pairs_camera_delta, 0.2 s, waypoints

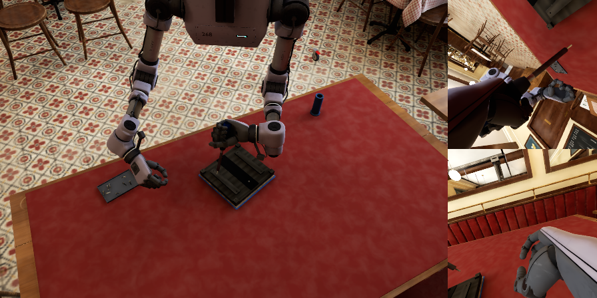R -205 112 1270, 80 40 46, 9 67 -73, 5, tips 16 32 108, 22 61 109, 5 43 74, -11 40 66, -27 38 59. L -49 -27 1192, -86 25 -44, 51 35 -79, 0, tips 35 -63 104, 21 -37 68, 5 -37 68, -11 -32 65, -25 -30 62. Base. Camera 1205, 0 -64 -77

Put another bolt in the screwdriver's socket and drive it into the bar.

R: position x=-43 y=-6 z=+25 rotation rx=-1.0 ry=-10.6 rz=+3.6 grip=+1 thumb thumb_x=+0 thumb_y=+0 thumb_z=+0 index index_x=+0 index_y=+0 index_z=+0 middle middle_x=+0 middle_y=+0 middle_z=+0 ring ring_x=+0 ring_y=+0 ring_z=+0 little little_x=+0 little_y=+0 little_z=+0 | L: position x=+0 y=-5 z=+33 rotation rx=+5.0 ry=+2.3 rz=-1.9 thumb thumb_x=+0 thumb_y=-2 thumb_z=-2 index index_x=+1 index_y=-7 index_z=-10 middle middle_x=+0 middle_y=-8 middle_z=-13 ring ring_x=-1 ring_y=-8 ring_z=-13 little little_x=-2 little_y=-10 little_z=-15 | base forward=+0 left=+0 turn_left=+0.0
